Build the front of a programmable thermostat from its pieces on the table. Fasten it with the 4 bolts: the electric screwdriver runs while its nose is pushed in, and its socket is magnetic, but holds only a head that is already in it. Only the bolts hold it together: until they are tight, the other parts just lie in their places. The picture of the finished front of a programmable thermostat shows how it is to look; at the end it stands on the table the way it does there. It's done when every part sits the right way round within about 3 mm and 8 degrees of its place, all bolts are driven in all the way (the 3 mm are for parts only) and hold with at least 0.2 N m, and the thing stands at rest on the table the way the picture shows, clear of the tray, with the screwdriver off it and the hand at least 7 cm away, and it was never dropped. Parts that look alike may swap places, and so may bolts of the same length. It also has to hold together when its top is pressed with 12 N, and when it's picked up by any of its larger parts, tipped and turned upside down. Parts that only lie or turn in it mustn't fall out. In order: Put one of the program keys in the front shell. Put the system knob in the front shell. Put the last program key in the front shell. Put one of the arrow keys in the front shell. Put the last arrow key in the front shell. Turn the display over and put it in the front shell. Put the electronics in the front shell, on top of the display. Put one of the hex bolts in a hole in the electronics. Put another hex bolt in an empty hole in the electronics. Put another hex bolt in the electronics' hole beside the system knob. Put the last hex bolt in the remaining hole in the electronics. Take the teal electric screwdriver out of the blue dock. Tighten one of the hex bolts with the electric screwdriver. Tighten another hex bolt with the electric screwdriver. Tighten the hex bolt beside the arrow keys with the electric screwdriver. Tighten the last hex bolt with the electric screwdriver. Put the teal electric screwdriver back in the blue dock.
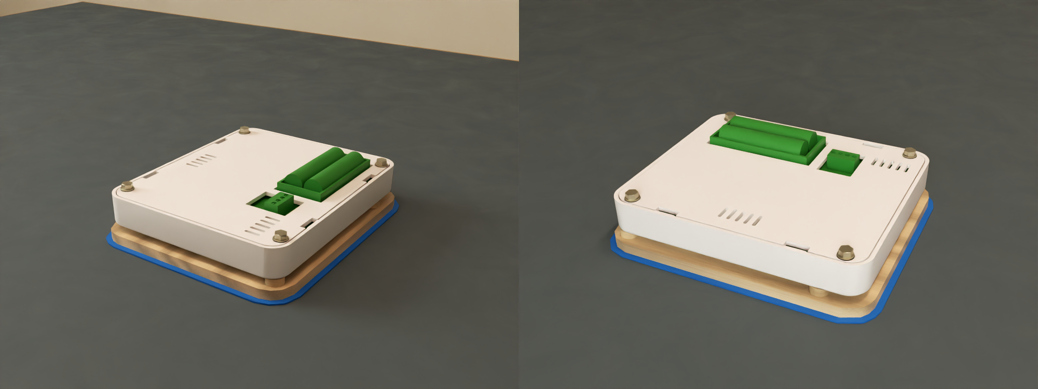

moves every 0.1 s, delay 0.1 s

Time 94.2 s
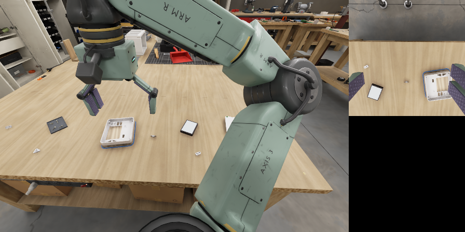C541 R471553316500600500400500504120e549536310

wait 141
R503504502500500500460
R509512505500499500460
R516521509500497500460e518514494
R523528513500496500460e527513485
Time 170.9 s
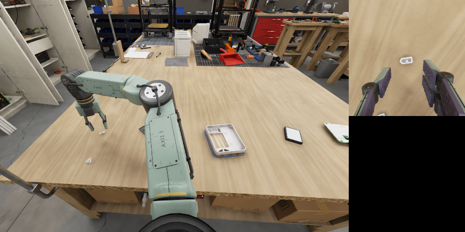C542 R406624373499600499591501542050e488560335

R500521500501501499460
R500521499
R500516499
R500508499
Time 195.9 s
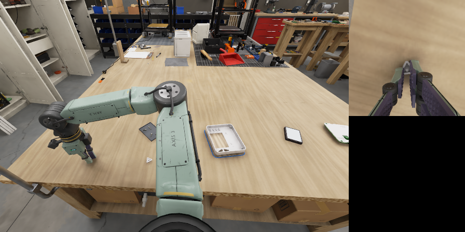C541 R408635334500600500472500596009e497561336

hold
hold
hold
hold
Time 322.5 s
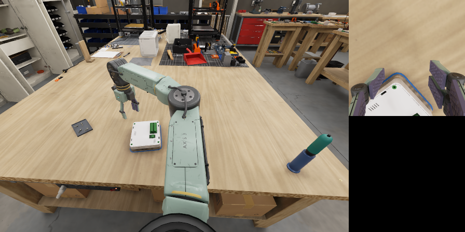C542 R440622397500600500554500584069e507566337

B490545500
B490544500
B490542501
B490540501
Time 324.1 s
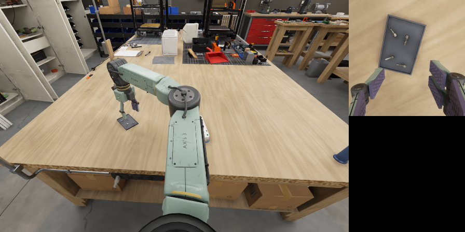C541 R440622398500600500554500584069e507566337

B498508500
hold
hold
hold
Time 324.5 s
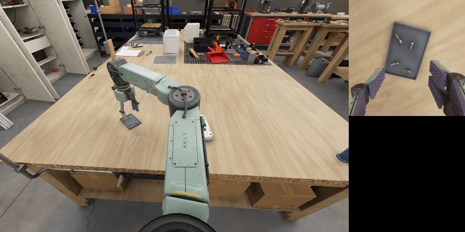C542 R440622397500600500554500584069e507566337

hold
hold
hold
hold
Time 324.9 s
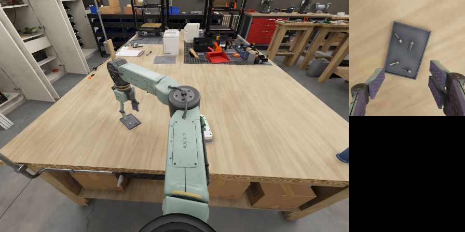C541 R440622398500600500554500584069e507566337

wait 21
R500500500500501500460
R499501500500507500460
R499503499500516500460
R499505498500525500460
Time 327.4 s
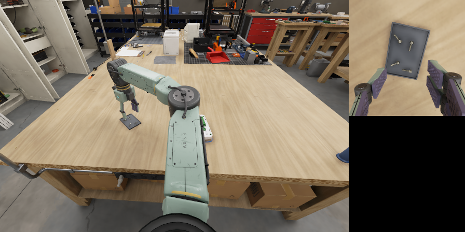C541 R439623397500600500560500580059e507566337

R499506498500531500460
R498506498500535500500
R497506498500536500500
R497506498500536500500
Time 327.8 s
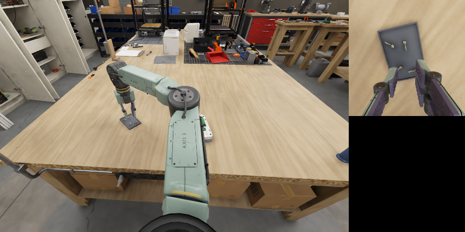C542 R439625397500600500589500545023e507566337

R498507498500537500500
R499509498500534500500
R499512498500529500500
R499516498500519500500
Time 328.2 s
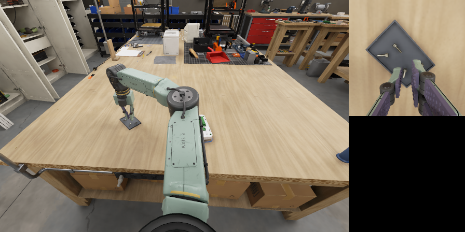C541 R438629396500600500600500495014e507566337

R499517498500509500500
R500512499500503500500
hold
R500500500
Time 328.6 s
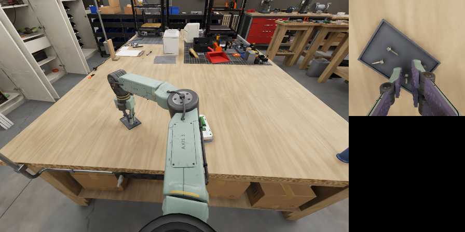C542 R438634395500600500598500482014e507569337

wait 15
R500501500
R500502501500501501500
R500504501
R499505500
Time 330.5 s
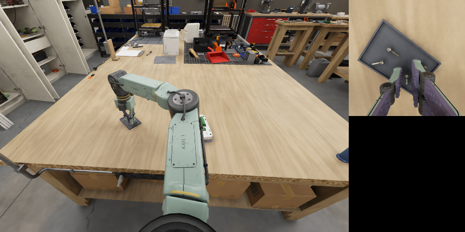C541 R438635395499600500598501482014e507569338

R499505500
R499504500
R500503500
R500503500
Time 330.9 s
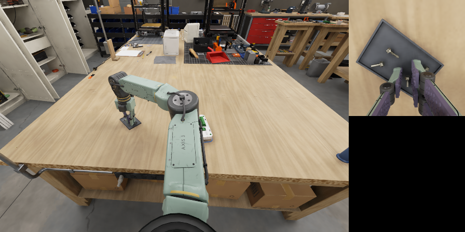C542 R437636395499600500598501482014e507570338

hold
R500501500
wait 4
R500501500
R500501499
R500501499500501500493
hold
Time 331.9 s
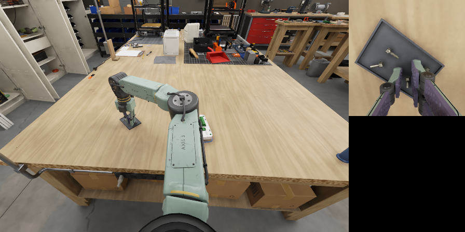C541 R437637395499600500598501481014e507570338

R499501500500500500500
hold
hold
R500501500500500500497
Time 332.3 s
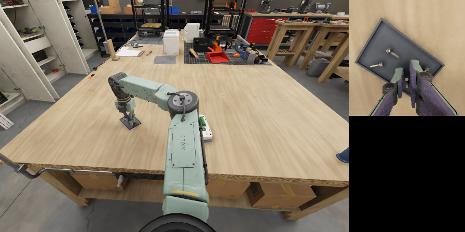C541 R437637395500600500598500481008e507570338

hold
hold
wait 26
R500498500
R500486501
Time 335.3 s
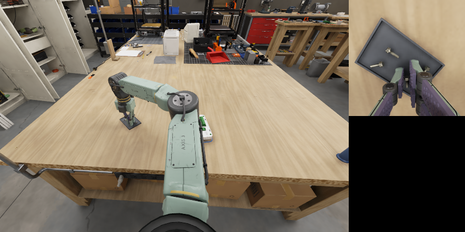C541 R437637395499600500598500481008e507570338

R501473503501500500500
R506464511504501501500
R513466521507503503500
R519479534512504504500
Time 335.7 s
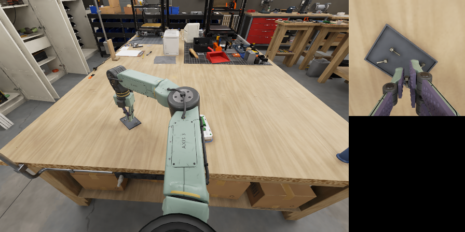C541 R438628397499600502598501480008e508566337

R524491543515505504500
R528497545517505505500
R531498544518505505500
R532498544518504504500
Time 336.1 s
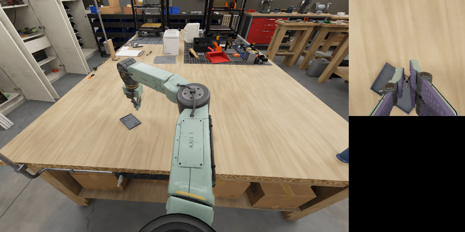C542 R448622413494597522596512475008e515563336

R532497545519503504500
R534495544519502503500
R538493542519501503500
R540490540519501503500
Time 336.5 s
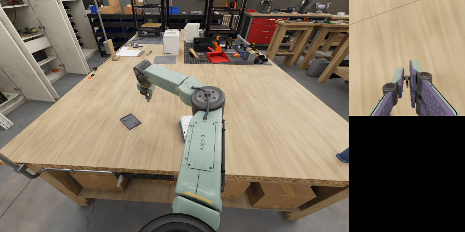C542 R461620432490588547594524475008e525564334

R541488538520500502500
R541485535520499501500
R541483532520498501500
R543481528521496500500
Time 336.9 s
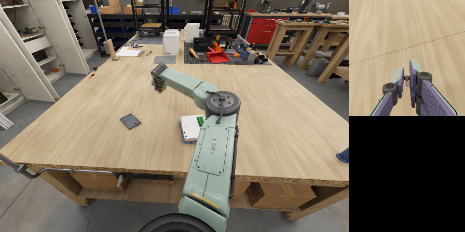C542 R478615448488571569593532483008e535567330

R546480524522495499500
R548478518522494499500
R548478512523492498500
R550482504524490496500
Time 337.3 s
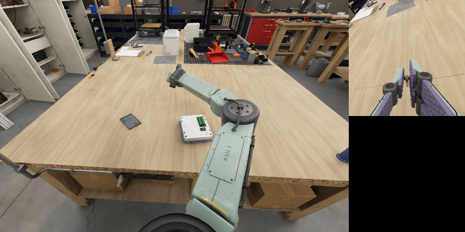C542 R497606459483547586594535500008e548571325

R550487495525489495500
R547491484525487494500
R544493474525484493500
R539494466522483493500
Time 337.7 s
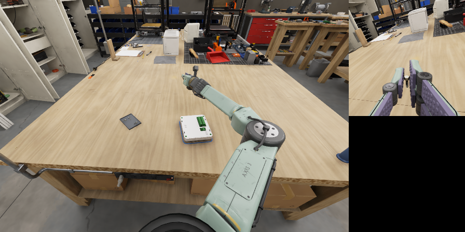C542 R518600457471517594594524525008e563582313

R534495460519482493500
R526496456513482492500e520480474
R522499452509482492500
R518501448504481491500e513464478
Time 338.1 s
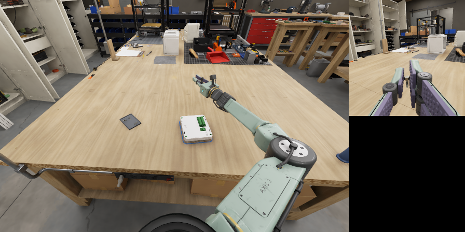C542 R533598441449497586586503551008e574583300

R515509448500481491500
R515513449497483491500
R512520451494484491500
R511528453492485491500
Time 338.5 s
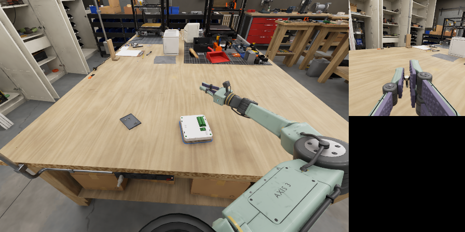C542 R540599420429502570570492571008e580569291

R509530460492487492500
R506530472495491494500
R503527484497494496500
R500526493
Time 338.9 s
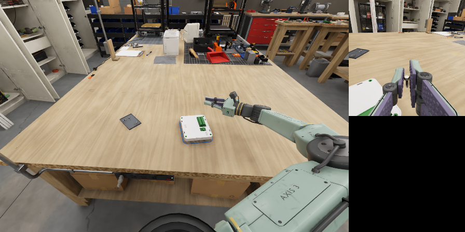C541 R544611403419517557556492582008e581564287

R499522499
R499513500
hold
hold
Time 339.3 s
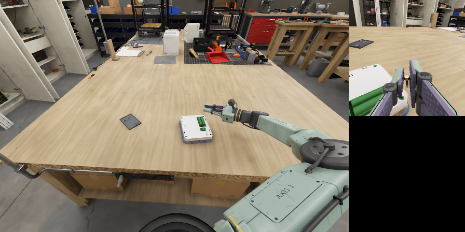C542 R544620401418519554553492584008e581568288

hold
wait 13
R500501500
R499504499
R498508498
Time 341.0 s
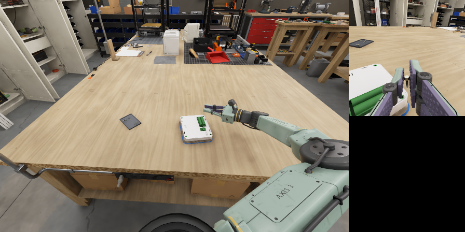C541 R544620401418519554553492584008e581568288

R497510497
R497510497500500499500
R499506498
hold
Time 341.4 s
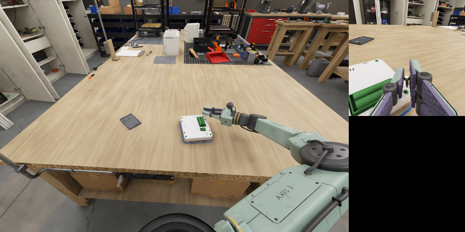C542 R543624400418519554553492584008e581570288

hold
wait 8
R499501500
R499503500
R499505500
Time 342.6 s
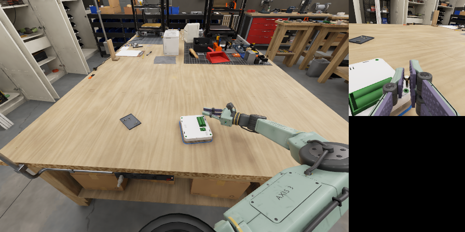C541 R543625400418520554553491584008e581570288

R500506500
R500505500
R500503501
R499502501
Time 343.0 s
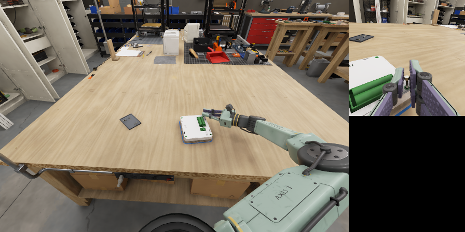C542 R543627400418520554553491584008e581571288

R499502500
hold
R500501500
R501499500
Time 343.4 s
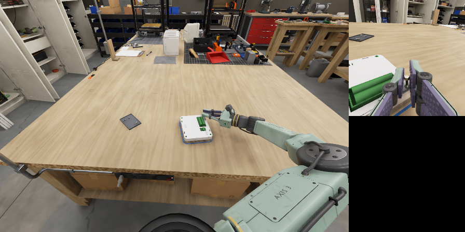C541 R543627400418520554553491584008e581572288

R500499500
hold
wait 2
R500501500
hold
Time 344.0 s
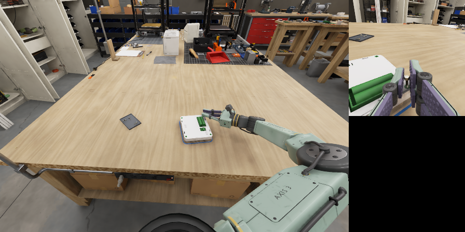C541 R543627400418520554553491584008e581572288

R500501500
hold
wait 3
R500500500500500501506
hold
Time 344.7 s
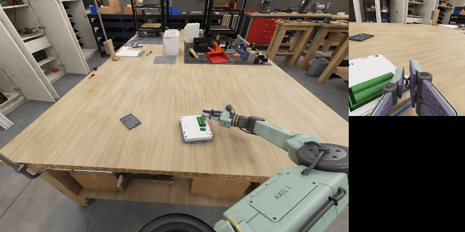C542 R543627400418520554553491584008e581572288

hold
hold
hold
hold
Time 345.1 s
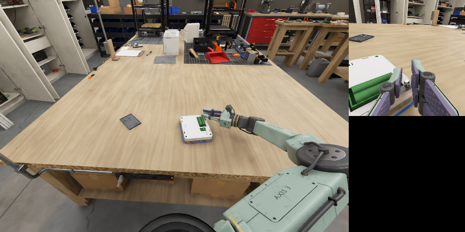C541 R543627400418519554553492584014e581572288

hold
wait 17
R500496501
R499484502
R497474510501502499500
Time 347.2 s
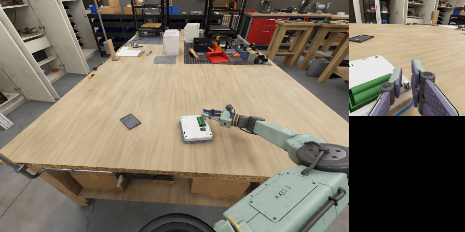C542 R543626400418519554554492584014e581572288

R493472525503506498500
R489477539504509497500
R486483547504512497500
R486486550504513497500e486497522
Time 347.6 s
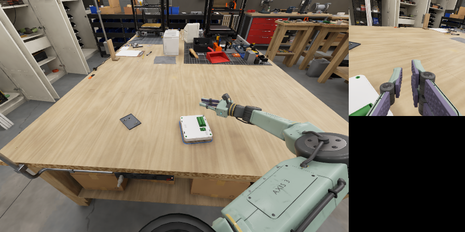C542 R539615412424519562561487578014e579566291

R484488552504514497500
R483489551503515496500
R480488550501516496500
R477488548500516497500
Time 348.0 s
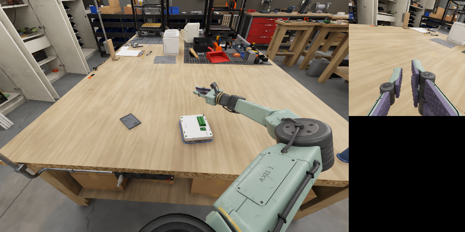C542 R532610434439519577574480564014e572565301

R474491544499517497500
R471495541496518496500
R464496538494518496500
R458498533492518496500
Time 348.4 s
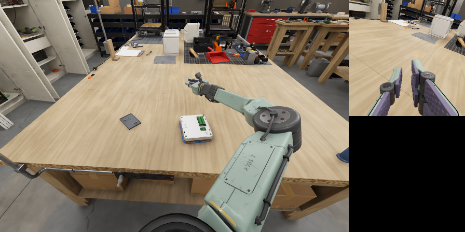C542 R520606453460525588586478546014e563565312

R455504525489517496500
R451507516486516495500e445472529
R449509506484514494500e445473525
R451511496483511494500e458490519
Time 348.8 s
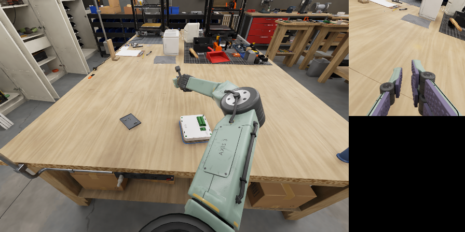C542 R500608462482542589593479529014e545559324

R452516485482507495500
R454518478482503495500
R454515473482500495500
R456513471482498496500
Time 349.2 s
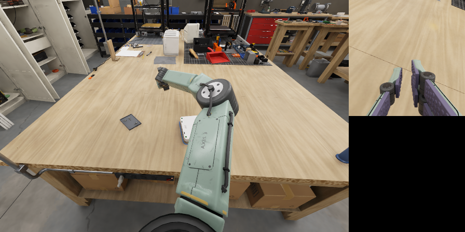C542 R483615456493562578594479526014e529557331

R458513469482497496500
R458513466482496497500
R458511464482494497500
R460509463483493497500
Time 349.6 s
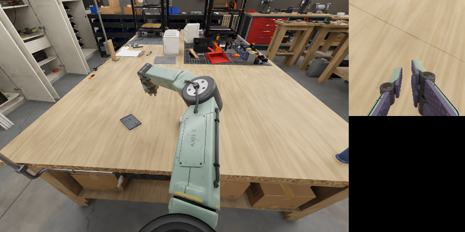C542 R462621441494582556591482536014e519556333

R460507462483492498500
R462506462484492498500
R464505460483491499500
R467504461484490499500
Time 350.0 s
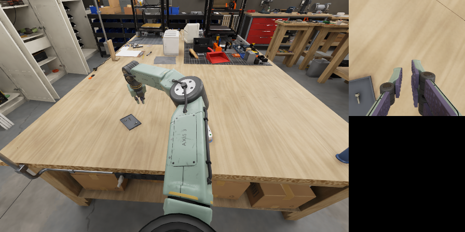C542 R445624424492594534586489551014e511557335

R468505461485490499500
R472509466487491498500
R482516478491494499500
R491521489495497500500
